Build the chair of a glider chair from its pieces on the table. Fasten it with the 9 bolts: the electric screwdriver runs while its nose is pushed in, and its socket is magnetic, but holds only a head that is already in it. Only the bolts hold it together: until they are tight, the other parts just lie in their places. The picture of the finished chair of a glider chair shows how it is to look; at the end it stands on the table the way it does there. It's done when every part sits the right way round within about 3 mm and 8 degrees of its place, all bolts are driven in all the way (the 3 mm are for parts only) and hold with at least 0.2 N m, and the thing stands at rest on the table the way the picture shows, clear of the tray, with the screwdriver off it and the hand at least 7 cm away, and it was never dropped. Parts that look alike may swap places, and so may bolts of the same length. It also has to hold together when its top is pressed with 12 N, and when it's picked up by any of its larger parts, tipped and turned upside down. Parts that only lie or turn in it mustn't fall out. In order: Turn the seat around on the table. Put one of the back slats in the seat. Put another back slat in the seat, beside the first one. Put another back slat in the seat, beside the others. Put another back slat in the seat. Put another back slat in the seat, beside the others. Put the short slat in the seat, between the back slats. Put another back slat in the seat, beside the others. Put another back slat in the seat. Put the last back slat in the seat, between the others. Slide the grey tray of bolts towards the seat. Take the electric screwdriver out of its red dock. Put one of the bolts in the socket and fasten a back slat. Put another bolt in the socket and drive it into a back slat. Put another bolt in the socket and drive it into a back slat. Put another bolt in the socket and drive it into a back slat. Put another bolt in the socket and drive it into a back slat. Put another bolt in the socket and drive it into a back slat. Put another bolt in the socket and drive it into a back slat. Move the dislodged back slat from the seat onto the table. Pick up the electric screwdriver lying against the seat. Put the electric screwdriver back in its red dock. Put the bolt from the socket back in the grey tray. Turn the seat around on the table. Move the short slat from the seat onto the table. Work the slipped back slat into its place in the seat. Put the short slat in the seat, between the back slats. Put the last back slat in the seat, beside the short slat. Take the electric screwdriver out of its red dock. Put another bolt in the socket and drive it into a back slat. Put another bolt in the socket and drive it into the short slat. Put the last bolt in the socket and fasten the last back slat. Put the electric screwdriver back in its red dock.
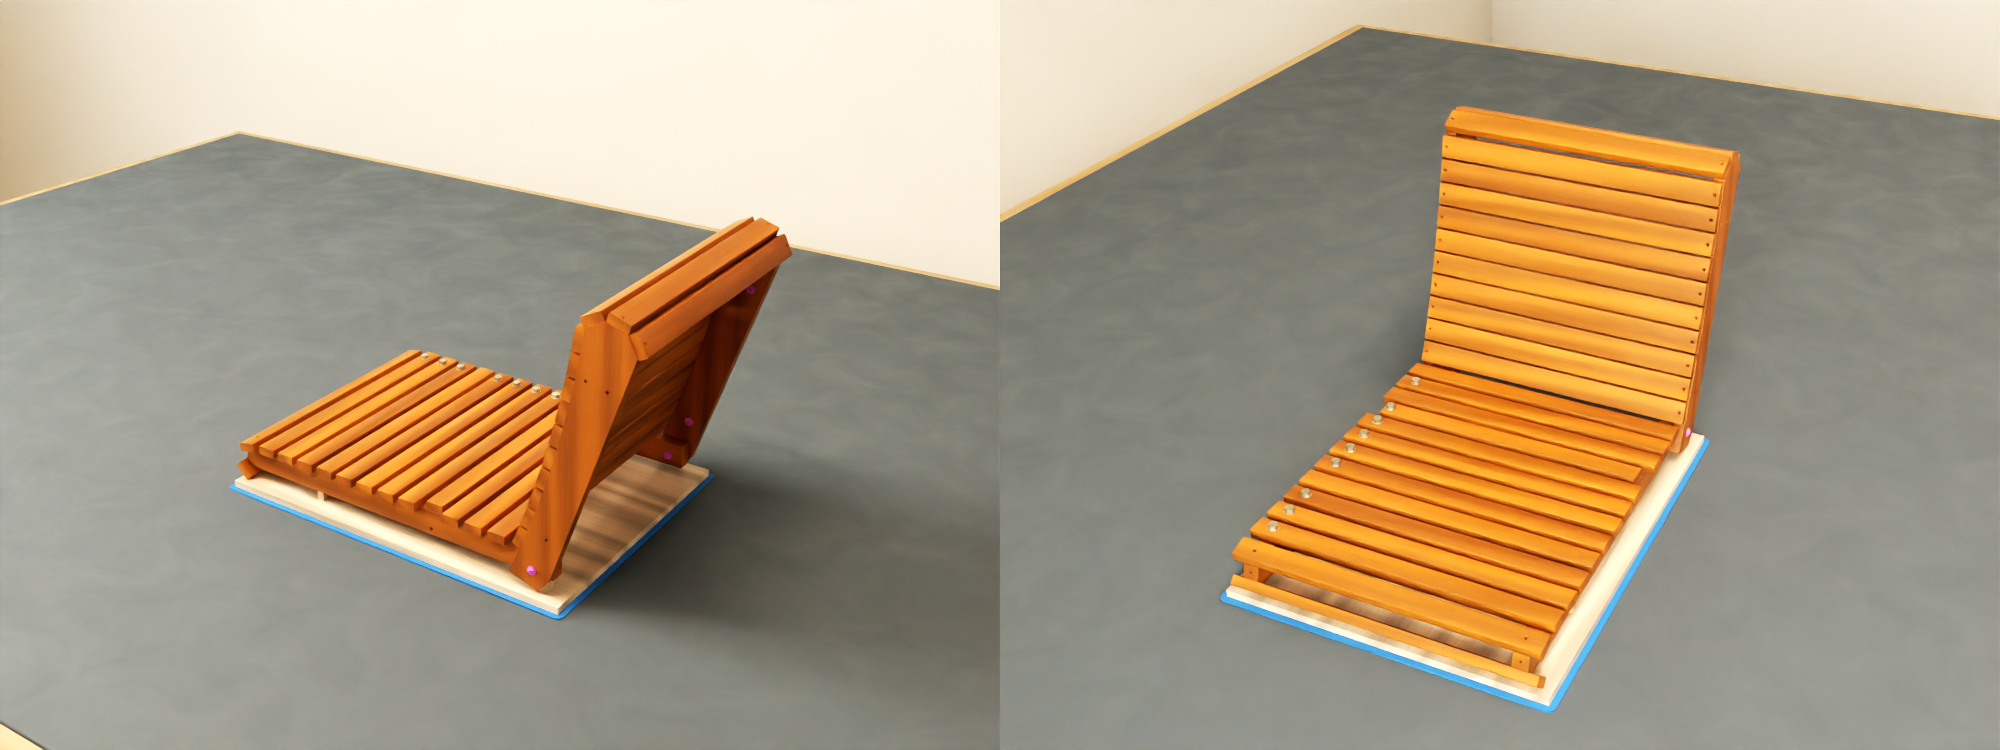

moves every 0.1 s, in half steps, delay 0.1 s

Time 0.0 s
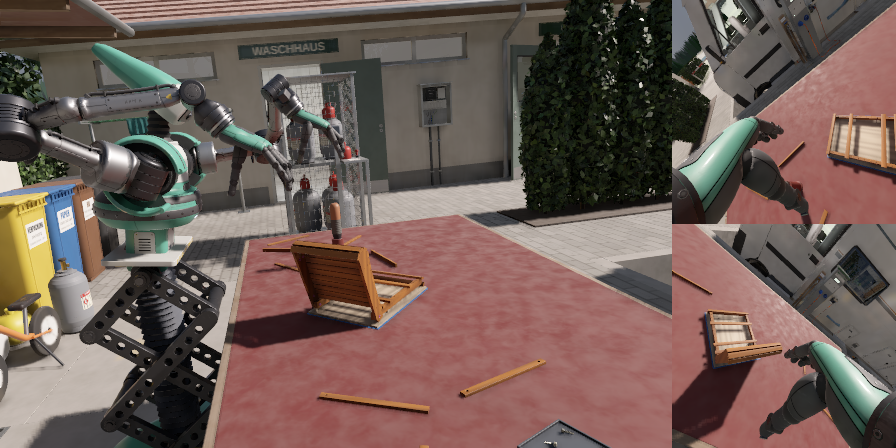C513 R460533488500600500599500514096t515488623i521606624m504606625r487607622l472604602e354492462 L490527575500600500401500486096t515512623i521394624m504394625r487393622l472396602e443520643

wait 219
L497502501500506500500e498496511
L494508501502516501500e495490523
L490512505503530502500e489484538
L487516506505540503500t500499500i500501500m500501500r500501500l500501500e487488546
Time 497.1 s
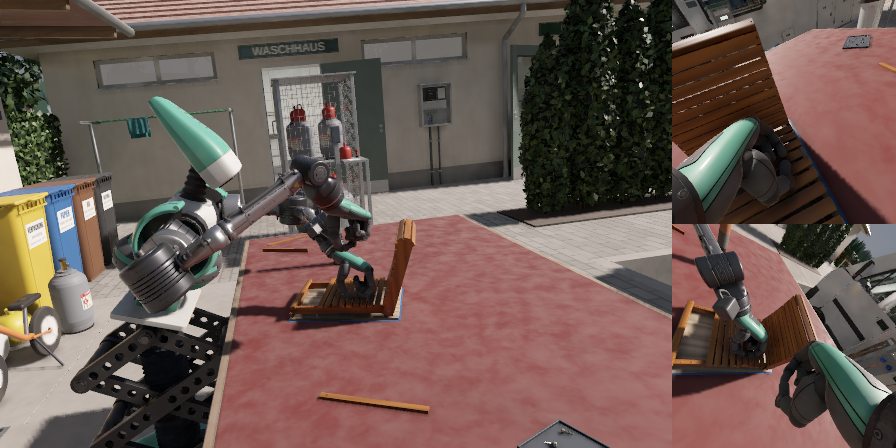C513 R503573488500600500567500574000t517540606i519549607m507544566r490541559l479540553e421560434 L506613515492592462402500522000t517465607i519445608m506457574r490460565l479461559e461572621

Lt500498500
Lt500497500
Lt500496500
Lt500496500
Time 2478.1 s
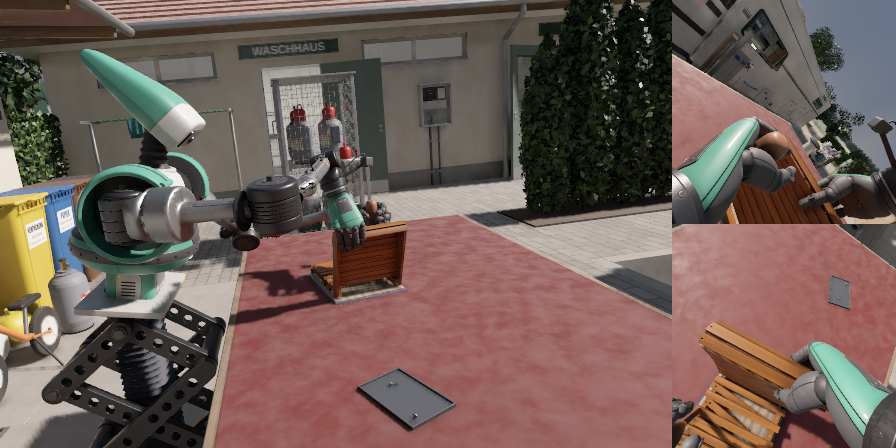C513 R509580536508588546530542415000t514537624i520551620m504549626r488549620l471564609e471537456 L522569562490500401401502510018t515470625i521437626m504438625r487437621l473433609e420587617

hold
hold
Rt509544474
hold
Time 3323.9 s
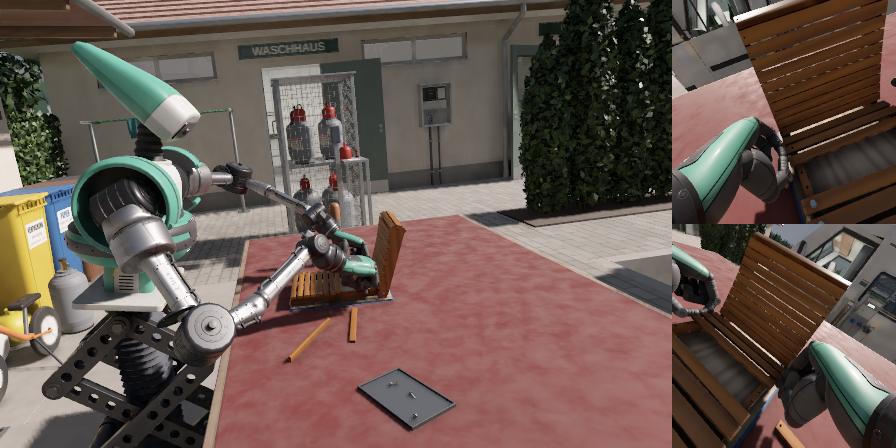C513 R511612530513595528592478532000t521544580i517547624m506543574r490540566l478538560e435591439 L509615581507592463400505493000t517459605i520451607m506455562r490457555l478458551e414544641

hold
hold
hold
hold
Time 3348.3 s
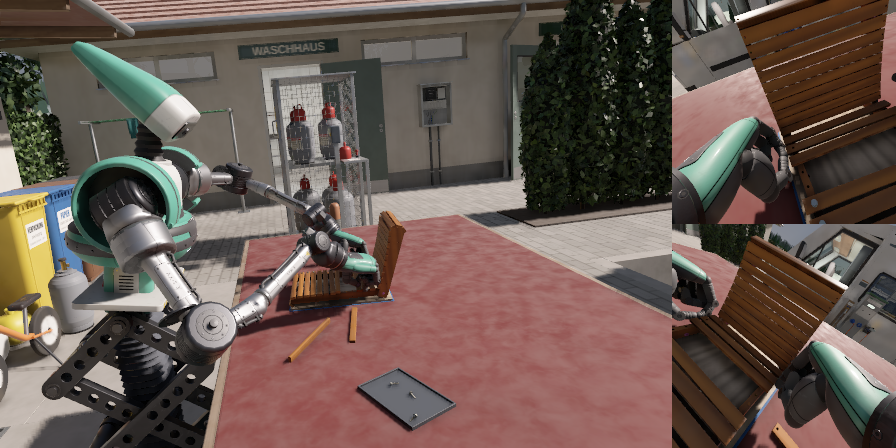C513 R512610529513595529592477533000t521544580i518546623m506543574r490540566l478538560e435590440 L509615581507592463400505494000t517459605i520451607m506455562r490457555l478458551e414544642

Ri501497499
Ri500499500
Ri500502501
hold
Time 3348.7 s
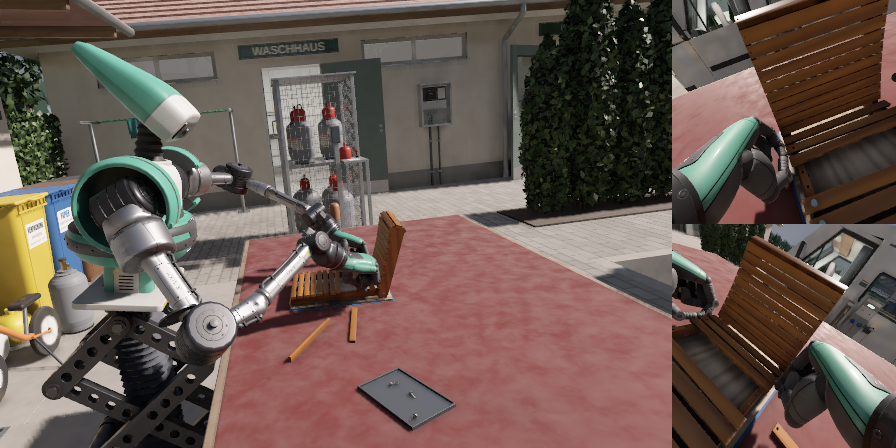C513 R512610529513595529592477533000t521544580i518543623m506543574r490540566l478538560e435590440 L509615581507592463400505494000t517459605i520451607m506455562r490457555l478458551e414544642

Ri499503501
hold
hold
Ri499503501
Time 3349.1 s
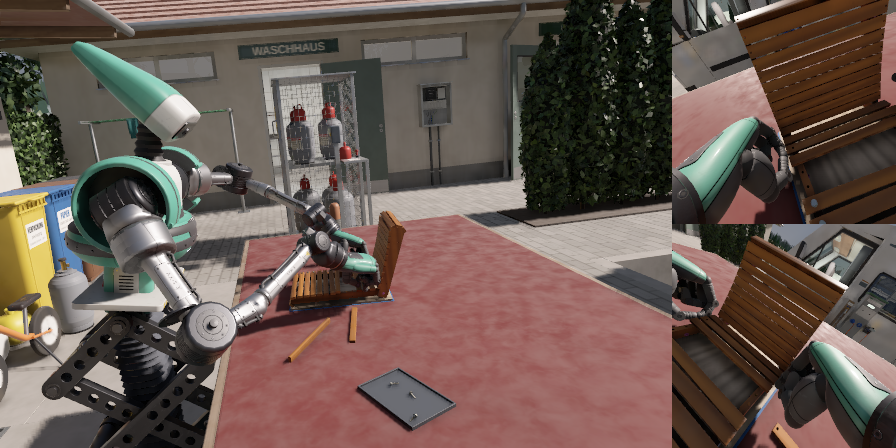C513 R512610529513595529592477533000t521544580i517546624m506543574r490540566l478538560e435590440 L509615581507592463400505494000t517459605i520451607m506455562r490457555l478458551e414544642

hold
hold
hold
hold
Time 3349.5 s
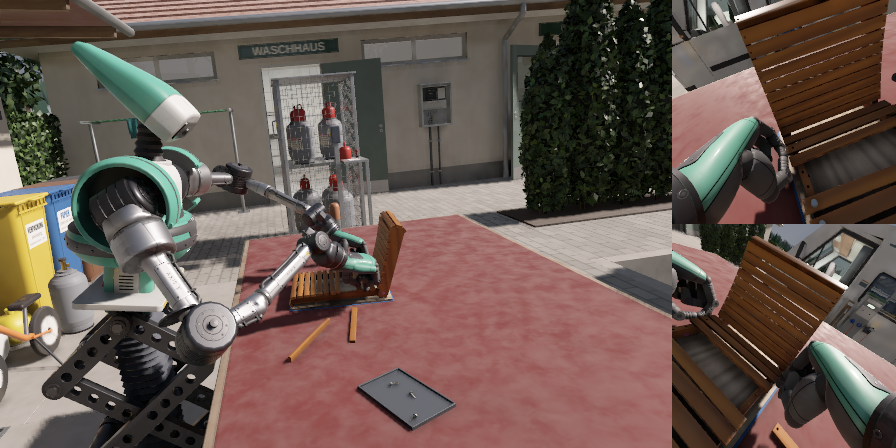C513 R512610529513595529592477533000t521544580i517548625m506543574r490540566l478538560e435590440 L509615581507592463400505494000t517459605i520451607m506455562r490457555l478458551e414544642

hold
hold
hold
hold
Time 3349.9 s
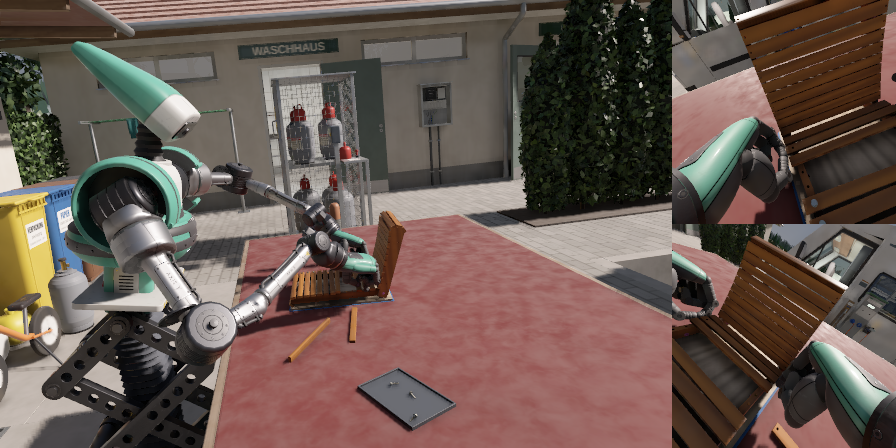C513 R512610529513595529592477533000t521544580i517549625m506543574r490540566l478538560e435590440 L509615581507592463400505494000t517459605i520451607m506455562r490457555l478458551e414544642

hold
hold
hold
Ri499500500
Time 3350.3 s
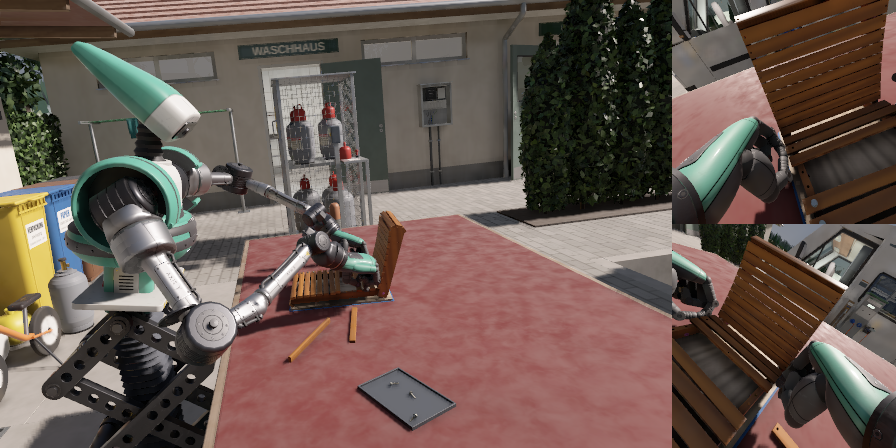C513 R512610529513595529592477533000t521544580i517549625m506543574r490540566l478538560e435590440 L509615581507592463400505494000t517459605i520451607m506455562r490457555l478458551e414544642

Ri500499500
hold
hold
Ri500501500
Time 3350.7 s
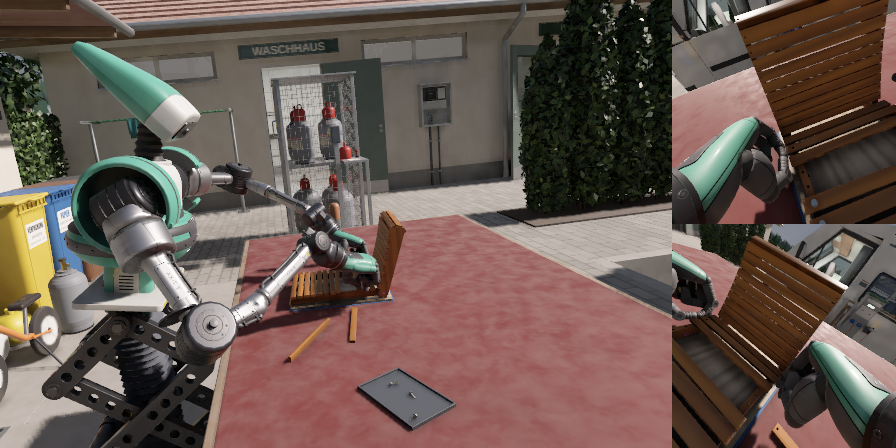C513 R512610529513595529592477533000t521544580i517547624m506543574r490540566l478538560e435590440 L509615581507592463400505494000t517459605i520451607m506455562r490457555l478458551e414544642

hold
hold
Ri499503501
Ri499503501
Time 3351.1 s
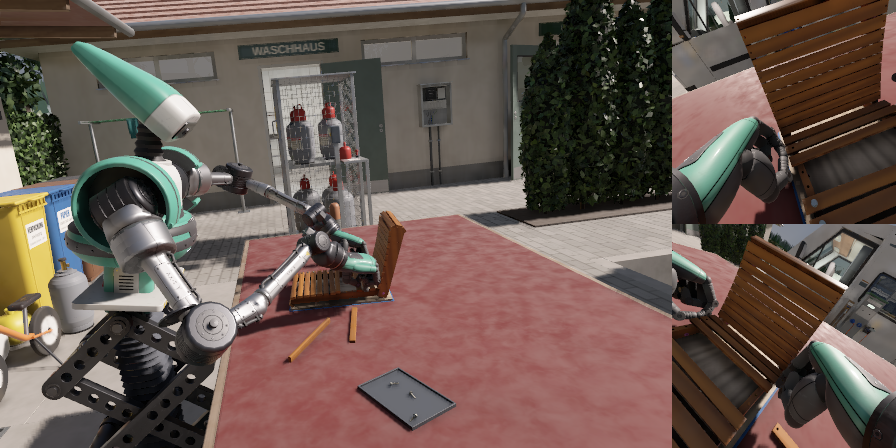C513 R512610529513595529592477533000t521544580i517548624m506543574r490540566l478538560e435590440 L509615581507592463400505494000t517459605i520451607m506455562r490457555l478458551e414544642

hold
hold
hold
hold
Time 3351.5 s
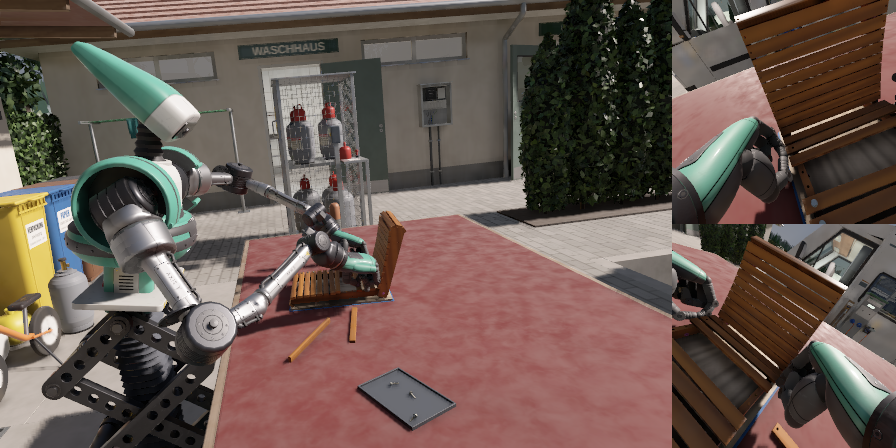C513 R512610529513595529592477533000t521544580i517550625m506543574r490540566l478538560e435590440 L509615581507592463400505494000t517459605i520451607m506455562r490457555l478458551e414544642

hold
hold
hold
Ri500499500
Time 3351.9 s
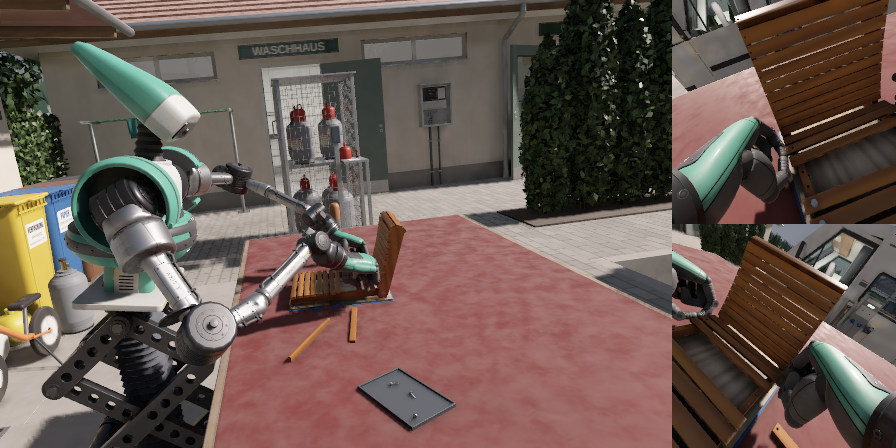C513 R512610529513595529592477533000t521544580i517550625m506543574r490540566l478538560e435590440 L509615581507592463400505494000t517459605i520451607m506455562r490457555l478458551e414544642

hold
Ri500498499
Ri501495498
Ri501495498
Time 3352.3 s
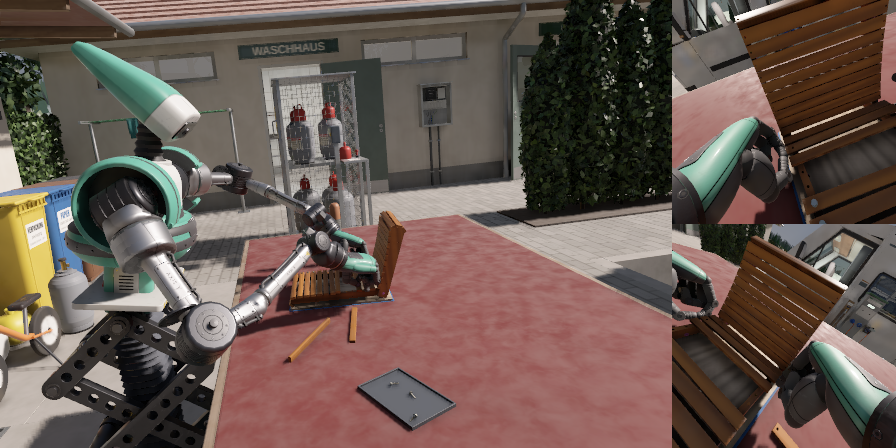C513 R512610529513595529592477533000t521544580i517549625m506543574r490540566l478538560e435590440 L509615581507592463400505494000t517459605i520451607m506455562r490457555l478458551e414544642

hold
Ri500497499
Ri500497499
Ri500500501
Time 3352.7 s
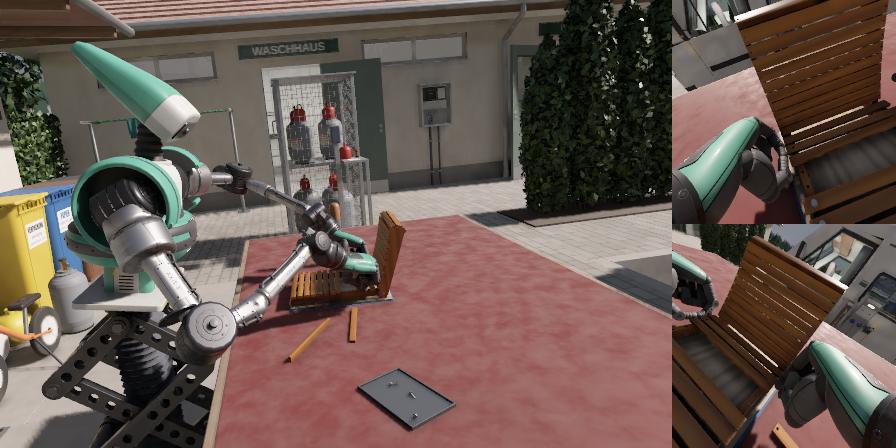C513 R512610529513595529592477533000t521544580i518544623m506543574r490540566l478538560e435590440 L509615581507592463400505494000t517459605i520451607m506455562r490457555l478458551e414544642

hold
Ri499504501
hold
hold
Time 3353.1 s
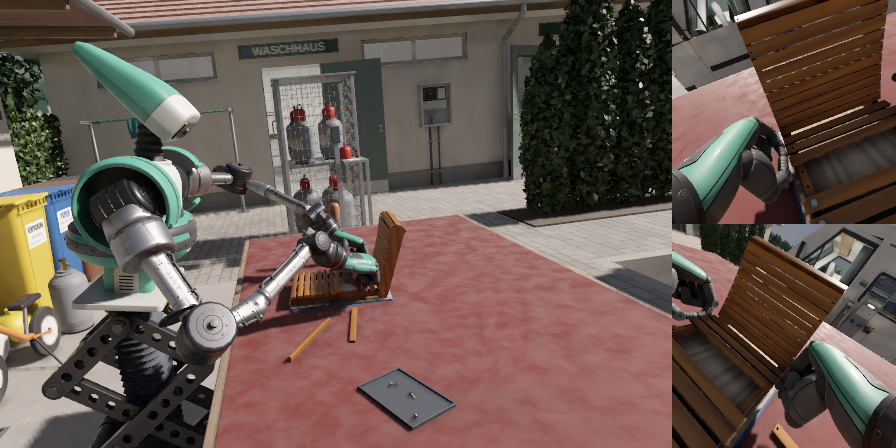C513 R512610529513595529592477533000t521544580i518545623m506543574r490540566l478538560e435590440 L509615581507592463400505494000t517459605i520451607m506455562r490457555l478458551e414544642

Ri500503501
hold
Ri499503501
Ri499503501
